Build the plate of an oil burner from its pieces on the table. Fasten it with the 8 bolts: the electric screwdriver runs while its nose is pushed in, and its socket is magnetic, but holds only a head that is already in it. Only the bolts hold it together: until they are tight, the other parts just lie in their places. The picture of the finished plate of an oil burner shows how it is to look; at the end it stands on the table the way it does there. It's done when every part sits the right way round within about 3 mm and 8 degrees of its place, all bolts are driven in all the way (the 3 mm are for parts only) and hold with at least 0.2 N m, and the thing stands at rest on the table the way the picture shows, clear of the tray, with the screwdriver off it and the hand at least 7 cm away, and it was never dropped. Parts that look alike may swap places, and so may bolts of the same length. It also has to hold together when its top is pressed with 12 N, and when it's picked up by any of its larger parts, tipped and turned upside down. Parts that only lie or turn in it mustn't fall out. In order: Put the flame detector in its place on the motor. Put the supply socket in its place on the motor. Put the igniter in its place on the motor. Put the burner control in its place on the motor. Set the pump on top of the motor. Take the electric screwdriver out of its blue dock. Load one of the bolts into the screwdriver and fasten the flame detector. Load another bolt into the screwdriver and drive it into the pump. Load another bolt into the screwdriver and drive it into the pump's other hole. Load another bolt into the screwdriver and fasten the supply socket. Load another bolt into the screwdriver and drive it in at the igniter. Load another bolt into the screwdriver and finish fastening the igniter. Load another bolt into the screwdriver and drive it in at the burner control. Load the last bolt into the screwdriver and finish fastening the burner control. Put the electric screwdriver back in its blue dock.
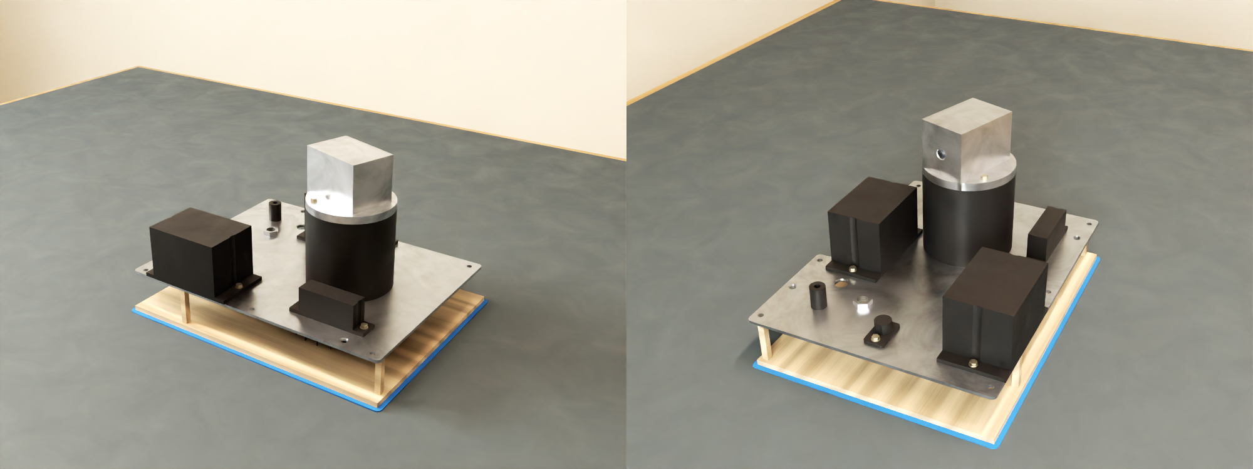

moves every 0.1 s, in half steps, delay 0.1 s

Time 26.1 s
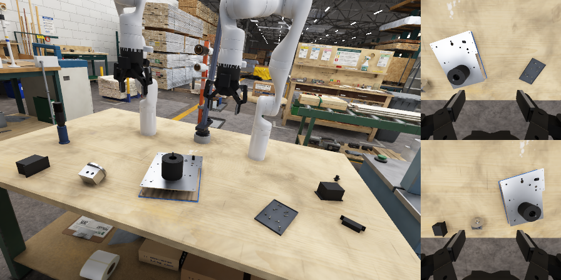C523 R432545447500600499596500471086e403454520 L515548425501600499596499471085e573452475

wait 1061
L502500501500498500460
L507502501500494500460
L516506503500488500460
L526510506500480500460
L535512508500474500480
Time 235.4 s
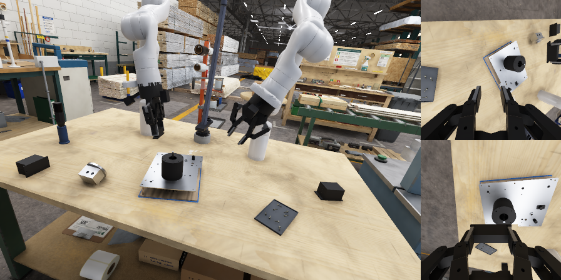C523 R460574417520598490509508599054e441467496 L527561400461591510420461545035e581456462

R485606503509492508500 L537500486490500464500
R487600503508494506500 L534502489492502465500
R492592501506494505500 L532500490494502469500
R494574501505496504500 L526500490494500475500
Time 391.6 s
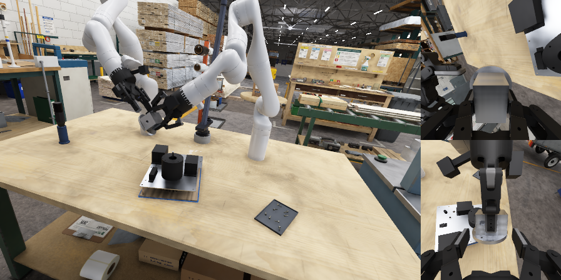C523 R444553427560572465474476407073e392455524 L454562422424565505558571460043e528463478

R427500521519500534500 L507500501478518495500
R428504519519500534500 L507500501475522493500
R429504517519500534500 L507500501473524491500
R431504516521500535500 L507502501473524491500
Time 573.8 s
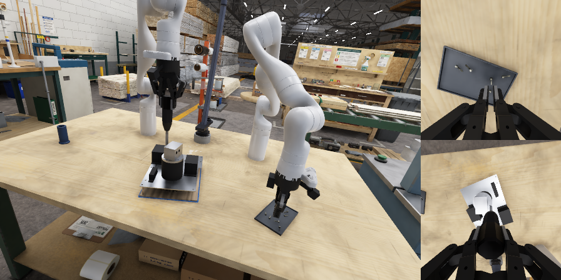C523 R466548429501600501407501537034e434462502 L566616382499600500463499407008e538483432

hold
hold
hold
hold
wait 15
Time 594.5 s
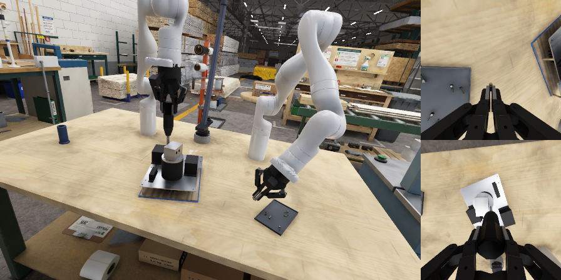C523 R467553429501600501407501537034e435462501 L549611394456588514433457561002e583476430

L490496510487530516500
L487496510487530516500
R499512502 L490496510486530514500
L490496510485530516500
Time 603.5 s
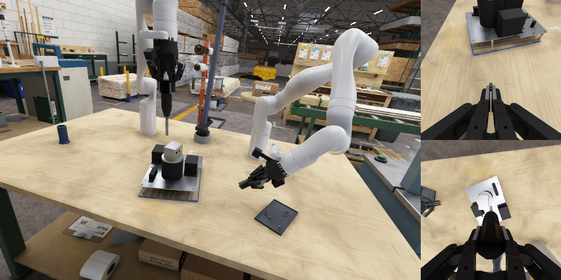C523 R465533430508600499408508537034e431460505 L539606403432570522529498596002e613487429

R556528478492500475500
R574548475491500472500
R579556472491500472500
R582562471491500472500
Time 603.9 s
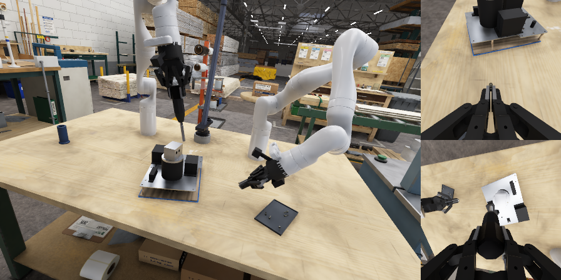C523 R478541425526596494411526536034e429460503 L539606403432570522529498596002e613487429

R584562473490500471500
R580560474490500474500
R575558473492500475500
R567556477493500477500
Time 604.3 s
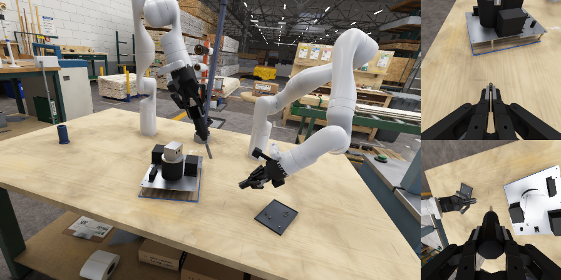C523 R496555419544589488417545534034e430463497 L539606403432570522529498596002e613487429

R560550479492500481500
R549542483494500485500
R538536487498500490500
R525528492
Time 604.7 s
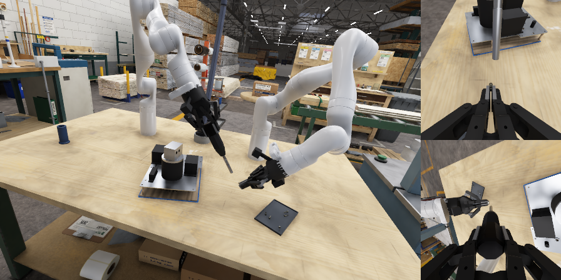C523 R508566415554583485423556532034e431468490 L539606403432570522529498596002e613487429

R517518495
R510506498498500499500
hold
hold
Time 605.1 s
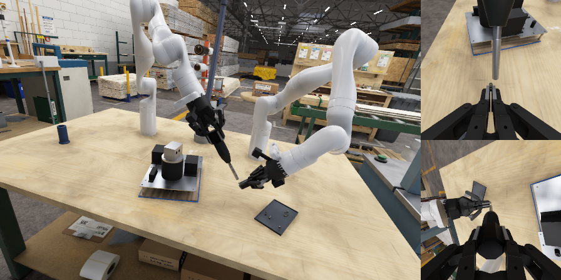C523 R511570413555582485424557532034e432469488 L539606403432570522529498596002e613487429

hold
R500498500
R500498500498500499500
hold
hold
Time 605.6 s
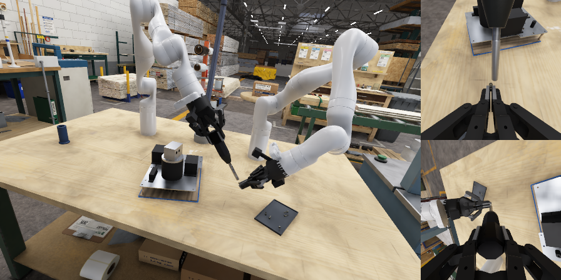C523 R511570414555582484424557531034e431469488 L539606403432570522529498596002e613487429

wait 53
R501498498
R501500496
R502504494
R501506493
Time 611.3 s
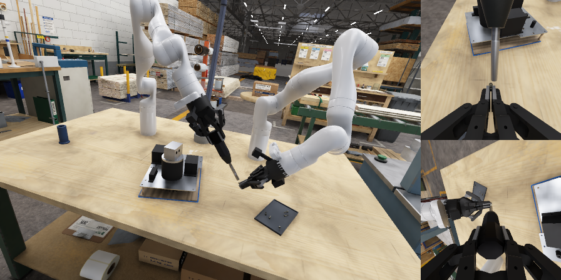C523 R512570413555582484424557531034e432470488 L539606403432570522529498596002e613487429

R502504494 L500498500
R501502496
R501500498
hold
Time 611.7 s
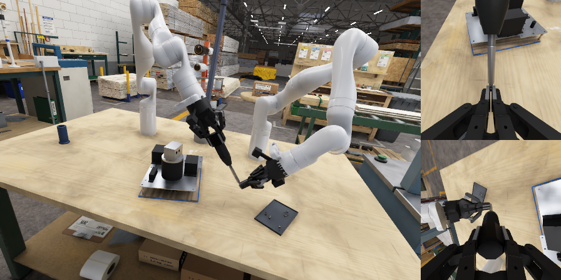C523 R512571412555582484424557531034e432471486 L539606403432570522529498596002e613487429

R501498498
R501500498
R502500501
hold
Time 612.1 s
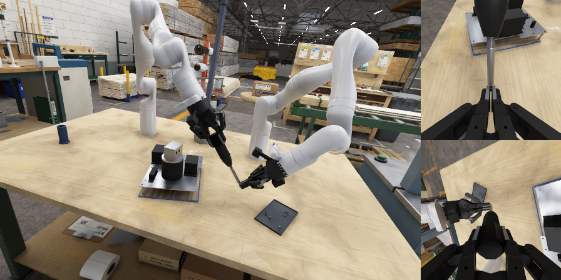C523 R512572412556582484424558531034e432471486 L539606403432570522529498596002e613487429

R500500503
R500500503
R499500502
R497500497
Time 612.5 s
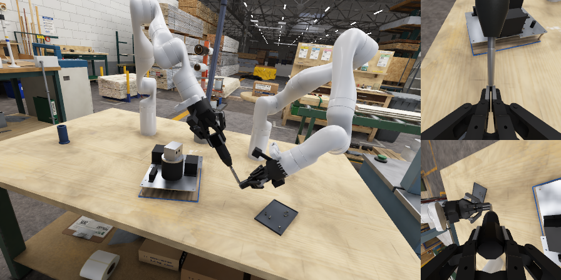C523 R512572412556581483425558531034e432471487 L539606403432570522529498596002e613487429

R498500496
R499500494
R503498497
R503496500
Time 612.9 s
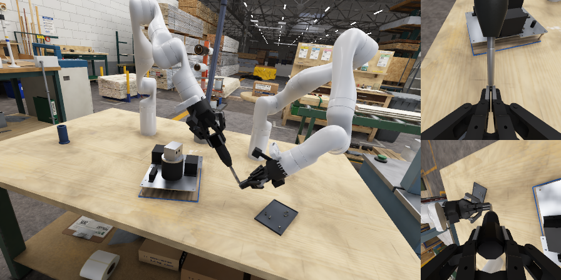C523 R512572411556582485424557531034e432471486 L539606403432570522529498596002e613487429

R503498503
R503498505
R502500504
R500500503
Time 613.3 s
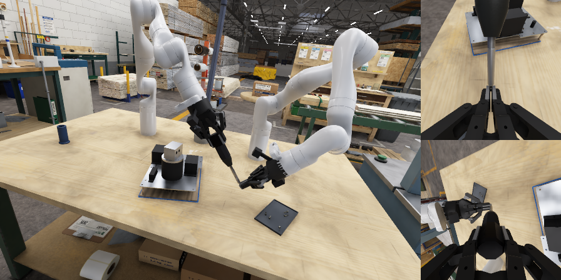C523 R512572412555582484424557531034e432471487 L539606403432570522529498596002e613487429

R500500500501500498500
R500500500501498498500
R501500498490484502500
R502500501477464507500
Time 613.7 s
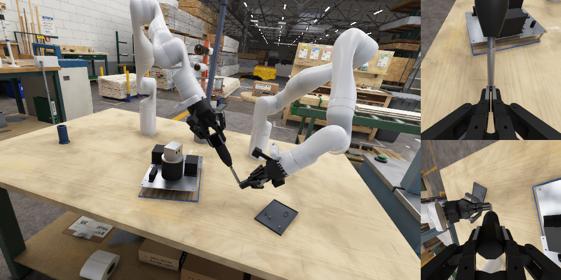C523 R512572412555582484423558526034e432471486 L538606403432570522529498596002e613487429

R500500500470454509500
R498498499470452509500
R498498499470452509500
R500498500468452508500
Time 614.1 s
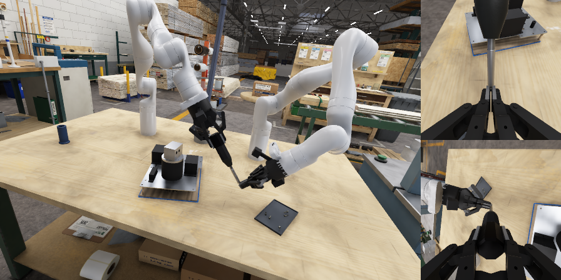C523 R512572411555582484417553484034e429472484 L538606403432570522529498596002e613487429

R500498500468454508500
R500498500470454509500
R500498500470452509500
R500498500470452509500
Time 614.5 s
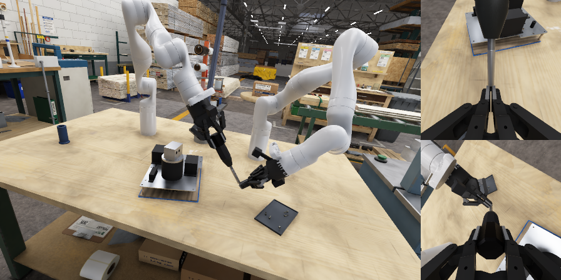C523 R513572411554583484426538444034e425473482 L539606403432570522529498596002e613487429

R500498500469454506500
R500498500469452506500
R500498500470452509500
R500498500471454507500
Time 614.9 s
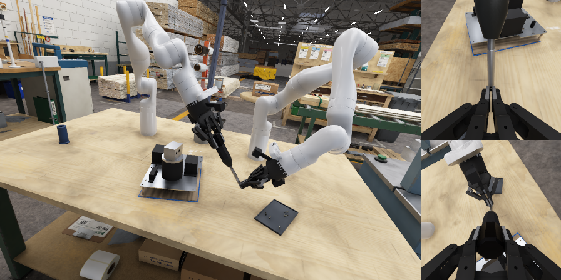C523 R513572411554583484450516415034e422475480 L539606403432570522529498596002e613487429

R502500501481470505500
R503502500493488499500
hold
hold
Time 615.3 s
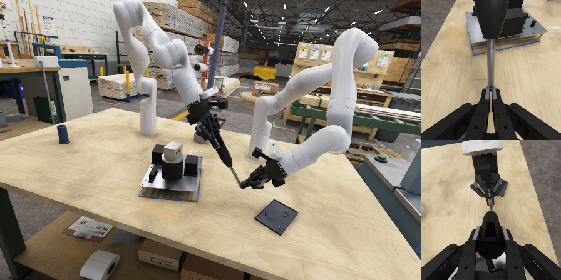C523 R513572411554582484462507408034e420476479 L539606403432570522529498596001e613487429

hold
R500498503
hold
hold
hold
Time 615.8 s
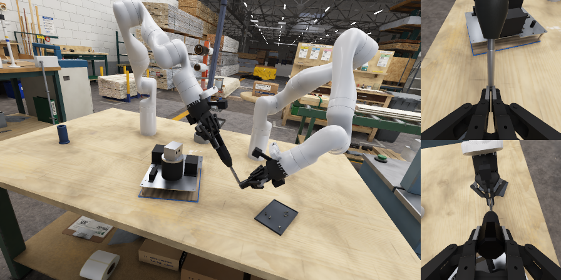C523 R513572411554582484462507408034e420475479 L539606403432570522529498596001e613487429

hold
R502498501501498498500
hold
hold
hold
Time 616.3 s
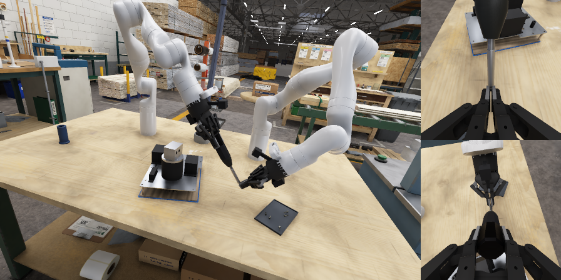C523 R513572411554582484462507408034e420475479 L539606403432570522529498596001e613487429

hold
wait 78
L498502499500500500503
hold
R500498500 L500500500
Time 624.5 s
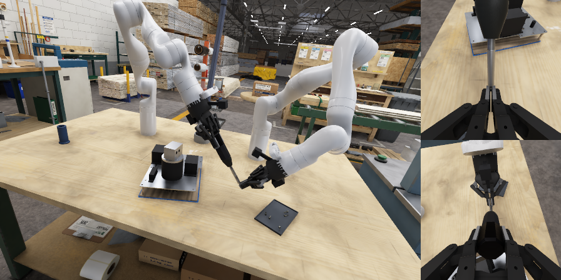C523 R513572411554583484462507408034e420476479 L538606403432570522529498596008e613487429

R494488501 L508492499
R486478501 L517482495
R475466503501500506500 L530480488501498496500
R466458504503500513500 L537482489503494490500
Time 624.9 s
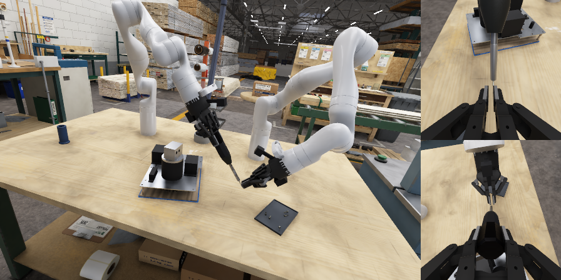C523 R510568412553583485462508408034e419474481 L542603402433571522529498596008e613485431

R459452506505500517500 L542492483504488480500e465466518
R455454505506500521500 L542500480506486474500
R455454502507500523500 L541506481505484471500
R456456503506500525500 L539510483505480468504
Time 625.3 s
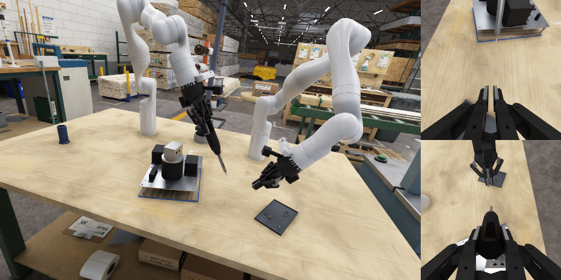C523 R501558413540591490462506408034e423471485 L551603398444581518517490598008e605478434

R459458503506500525500 L537512483504480467500
R459458503508500525500 L537512483502480468500
R459460503508500525500 L537512483502478468500
R458462502506500525500 L537514483500478469500
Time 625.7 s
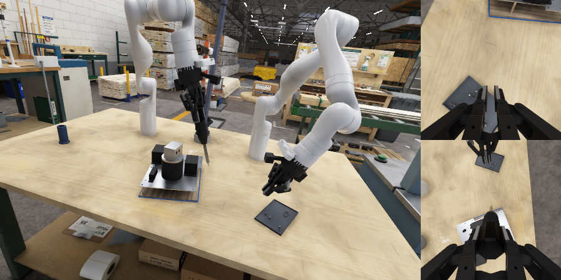C523 R492550414523597495461504408034e429472485 L559606394462591513498485599012e594473436

R459464503506500525500 L537512483498478468500
R461470504508500525500 L537514483498478468500
R465480502508500522500 L535514482497478469500
R470492502506500518500 L537516483495478471500
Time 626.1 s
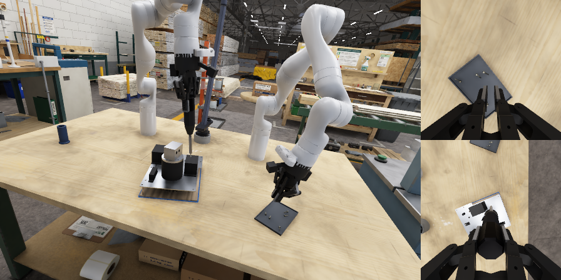C523 R484543415506600500461502408034e437476481 L568609390482598507479489597012e582470437

R479510501503500513500 L533514485494480475500
R484522500 L526516487495482478500
R492522501500500503500 L520518491495486481500
R494512501 L514522496496492486500
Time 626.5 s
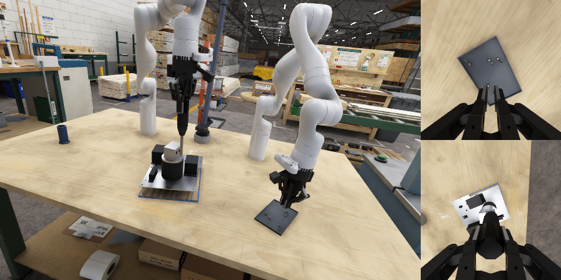C523 R481547415500600502461502408034e438477481 L574612387497600502465497593012e573470436

R499506502 L508522499498496493500
L502520501
L498510499
hold
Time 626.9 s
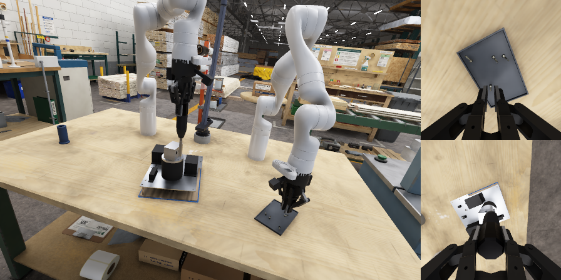C523 R480548416500600501461501408034e437476481 L575616387500600501463499593012e571472434

hold
R500498500499500502500
hold
hold
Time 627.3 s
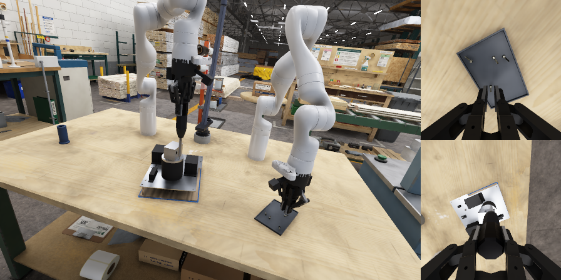C523 R480548415499600501460501408034e438476481 L575616387500600501463499593012e571472434

hold
hold
hold
hold
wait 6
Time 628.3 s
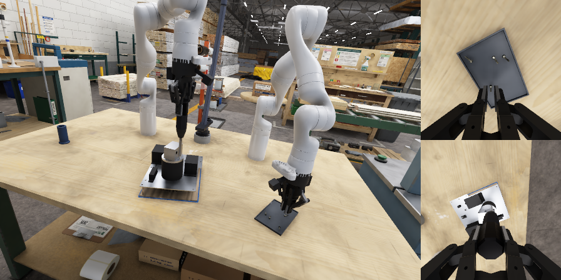C523 R480548415499600501461501408034e438476481 L575616387500600501463499593012e571472434

hold
hold
hold
hold
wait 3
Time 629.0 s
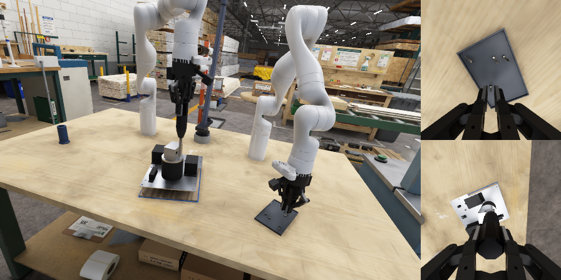C523 R480548415499600501461501408034e438476481 L575616387500600501463499593012e571472434

hold
hold
hold
hold
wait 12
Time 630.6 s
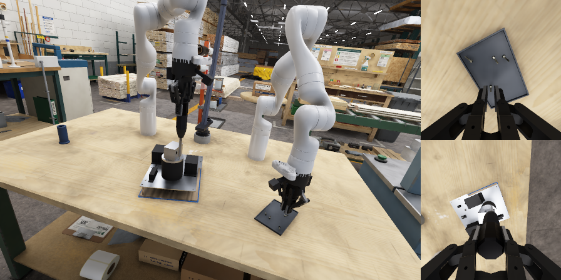C523 R480548415499600501461501408034e438476481 L575616387500600501463499593012e571472434

hold
hold
hold
hold
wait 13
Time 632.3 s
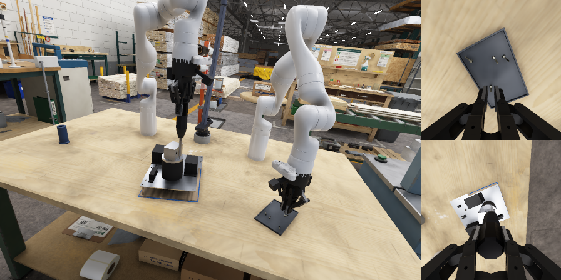C523 R480548415499600501461501408034e438476481 L575616387500600501463499593012e571472434

hold
hold
hold
hold
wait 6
